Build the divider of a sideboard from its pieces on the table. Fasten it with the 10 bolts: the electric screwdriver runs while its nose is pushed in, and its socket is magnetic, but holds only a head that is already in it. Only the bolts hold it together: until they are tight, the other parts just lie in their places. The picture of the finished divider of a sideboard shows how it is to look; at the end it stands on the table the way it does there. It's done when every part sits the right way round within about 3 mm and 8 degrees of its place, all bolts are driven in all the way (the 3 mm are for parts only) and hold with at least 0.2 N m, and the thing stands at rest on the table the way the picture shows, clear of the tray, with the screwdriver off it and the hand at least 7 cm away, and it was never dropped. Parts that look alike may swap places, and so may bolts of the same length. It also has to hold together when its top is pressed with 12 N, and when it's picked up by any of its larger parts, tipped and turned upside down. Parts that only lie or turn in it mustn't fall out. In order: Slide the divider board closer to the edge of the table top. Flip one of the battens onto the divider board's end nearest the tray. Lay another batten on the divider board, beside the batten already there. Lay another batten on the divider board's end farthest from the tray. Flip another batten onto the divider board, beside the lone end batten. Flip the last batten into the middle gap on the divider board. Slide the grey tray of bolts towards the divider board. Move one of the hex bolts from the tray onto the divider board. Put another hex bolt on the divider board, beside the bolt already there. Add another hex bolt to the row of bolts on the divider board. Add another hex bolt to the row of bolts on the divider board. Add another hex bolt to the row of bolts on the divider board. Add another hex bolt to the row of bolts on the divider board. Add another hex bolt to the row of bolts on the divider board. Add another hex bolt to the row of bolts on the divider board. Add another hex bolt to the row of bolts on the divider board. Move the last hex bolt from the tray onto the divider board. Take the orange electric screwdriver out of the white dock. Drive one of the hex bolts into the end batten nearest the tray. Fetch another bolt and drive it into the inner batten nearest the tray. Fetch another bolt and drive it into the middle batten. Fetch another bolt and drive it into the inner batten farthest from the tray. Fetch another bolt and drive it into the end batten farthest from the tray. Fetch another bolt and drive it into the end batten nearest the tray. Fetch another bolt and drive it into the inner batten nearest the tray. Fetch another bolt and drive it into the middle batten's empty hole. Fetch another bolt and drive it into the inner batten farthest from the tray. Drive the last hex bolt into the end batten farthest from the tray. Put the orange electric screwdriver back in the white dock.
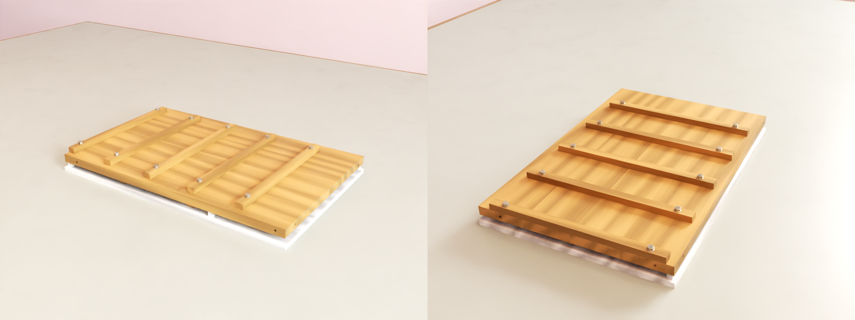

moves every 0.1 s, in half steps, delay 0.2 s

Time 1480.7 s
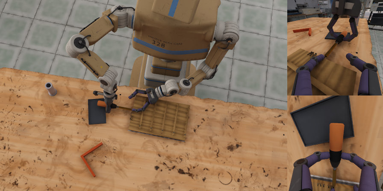C568 R466931405497599486519515597023t500481630i500520630e434834446 L496927408410536474473501596058t500538646i500463647e604921458

L502506504
L503506501
hold
hold
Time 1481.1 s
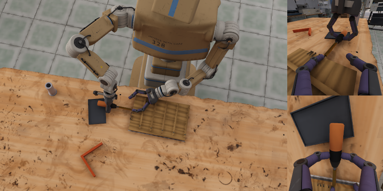C568 R466931405497599486519515597023t500481630i500520630e434834446 L496928408410535474473502596059t500538646i500462647e604921458

hold
hold
Li500501500
Le490496512
hold
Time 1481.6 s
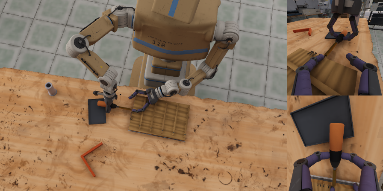C568 R466931405497599486519515597023t500481630i500520630e434834446 L496928407410535474473502596059t500538646i500462647e604921458

L502504504
hold
Li500502500
hold
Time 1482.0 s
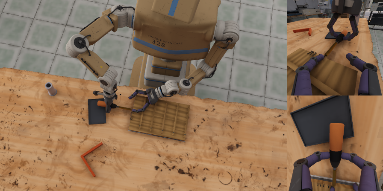C568 R466931405497599486519515597023t500481630i500520630e434834446 L496928407410535474473502596060t500538646i500461647e603920460

hold
hold
hold
hold
hold
Li500503500
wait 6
Li500503500
hold
hold
hold
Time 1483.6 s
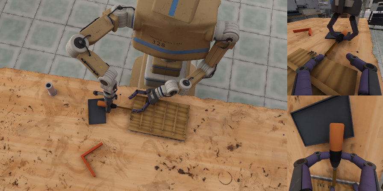C568 R466931405497599486519515597023t500481630i500520630e434834446 L496928407410535474473502596059t500538646i500462647e603920460

hold
R503496501
R505496502
hold
R504494500
Li500503500
R504496500
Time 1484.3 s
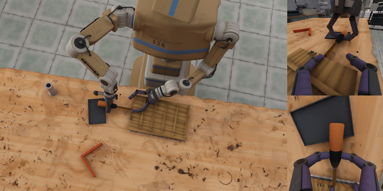C568 R466931405497599486519515597023t500481630i500520630e434834445 L496928407410535474473502596059t500538646i500462647e603920460

hold
hold
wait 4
Li500504500
hold
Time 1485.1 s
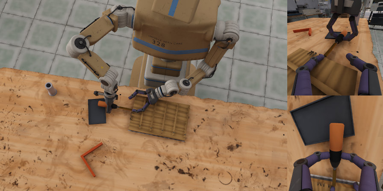C568 R466931404497599486519515597023t500481630i500520630e434834445 L496928407410535474473502596059t500538646i500462647e603920460

hold
hold
hold
Li500503500
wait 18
Li500502500
hold
hold
R507496501
R511496499
R511494499
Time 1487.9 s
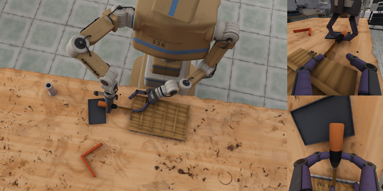C568 R466931404497599486519515597023t500481630i500520630e434834445 L496928407410535474473502596059t500538646i500462647e603920460

R507494501
hold
hold
hold
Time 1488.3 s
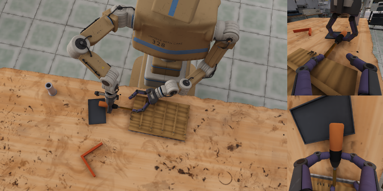C568 R467931404497599486519515597023t500481630i500520630e435834444 L496928407410535474473502596059t500538646i500462647e603920460

R503494501 Li500503500
R501494502
R499494503
R498496501
hold
R499496503
hold
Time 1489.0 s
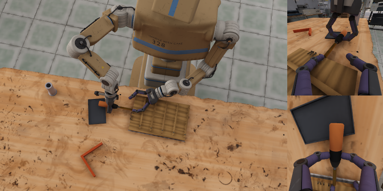C568 R467930404497599486519515597023t500481630i500520630e435834445 L496928407410535474473502596059t500538646i500462647e603920460

hold
hold
hold
hold
hold
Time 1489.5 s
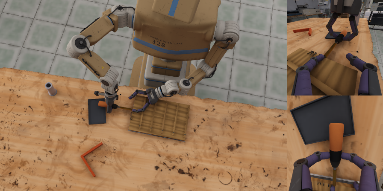C568 R467931404497599486519515597023t500481630i500520630e435834445 L496928407410535474473502596059t500538646i500462647e603920460

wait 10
L502502504
L502500504
L502498504
hold
L501496502
L503492501
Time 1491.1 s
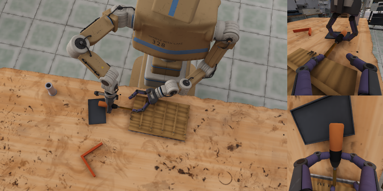C568 R467931404497599486519515597023t500481630i500520630e434834445 L496928407410536474473502596059t500538646i500462647e603920460

L503488501
R504492503 L502486499
R501494502 L501486497i500499500
R496496502 L501488497i500498500
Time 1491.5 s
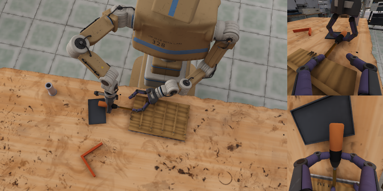C568 R467931404497599486519515597023t500481630i500520630e434834445 L496927407410536474473501596057t500538646i500464647e603920459

R493496504 L501488497
R489496505 L501488497e503496480
R489496505 L502492495
R488494504 L502496495e508496476
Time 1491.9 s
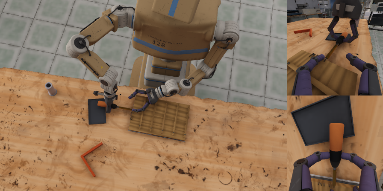C568 R466930404497599486519515597023t500481630i500520630e434834446 L496925406410536474473501596058t500538646i500463647e602920458

R492494502 L503496496
R495496503
hold
hold
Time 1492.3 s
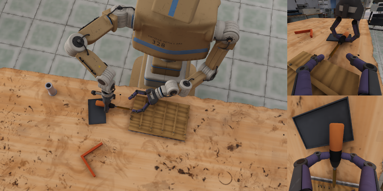C568 R463930405497599486519515597023t500481630i500520630e432834447 L496924405410536474473501596058t500538646i500463647e604919454

hold
hold
hold
hold
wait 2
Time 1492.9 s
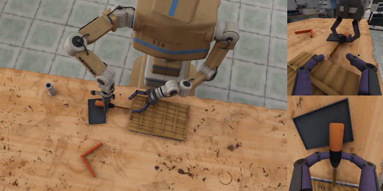C568 R463930405497599486519515597023t500481630i500520630e432834447 L496924405410536474473501596058t500538646i500463647e604919454

hold
hold
hold
hold
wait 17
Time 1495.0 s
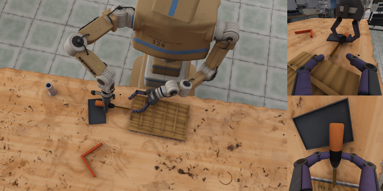C568 R463930405497599486519515597023t500481630i500520630e432834447 L496924405410536474473501596058t500538646i500463647e604919454

hold
hold
hold
hold
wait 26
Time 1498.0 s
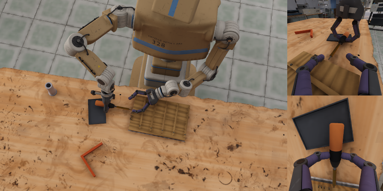C568 R463930405497599486519515597023t500481630i500520630e432834447 L496924405410536474473501596058t500538646i500463647e604919454

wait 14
R503494501
R501492502 L504494503
R499486503 L507492505
R499476503 L512488505
R498464501499502498500 L514486506
R497452504500504496500 L516482505
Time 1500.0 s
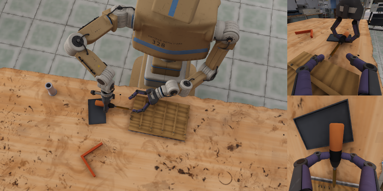C568 R462929405497599486519515597023t500481630i500520630e431833448 L496923405410536474473501596058t500538646i500463647e604919454

R503446505503510492500 L516482505
R513448503502520486500 L516482505
R520456503503530479500 L516484505
R525462505504536473500 L514482506
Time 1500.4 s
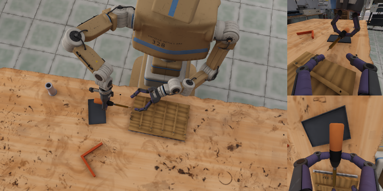C568 R462921405500599486523514596023t500481630i500520630e429829452 L499920406410536474473501596058t500538646i500463647e606920455

R528468506506542468500e479502524 L514480506
R528472506508544467500 L516478505
R528472506509544469500 L519478506
R526476507511542470500 L518478504
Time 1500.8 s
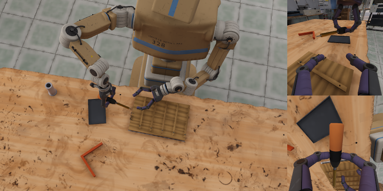C568 R467913406516598487550504587023t500481630i500520630e425829457 L502917407410536474472501596058t500538646i500463647e607919454

R528478506513542469500 L515478504
R527478504513542469500 L514478506
R526478503515540468500 L515478508499500503500
R527480504518540469500 L515478508500502504500
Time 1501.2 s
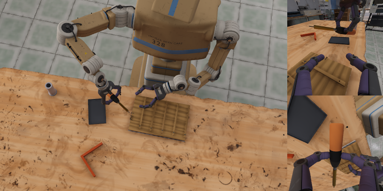C568 R473908407534593486574483565023t500481630i500520630e420832462 L505913408410536474472501596058t500538646i500463647e609919453

R528480506520540468500 L514478506498502505500
R525480505520540468500 L513478504498502505500
R525480505522538469500 L513478507499502507500
R527480504524536468500 L514478506497502508500
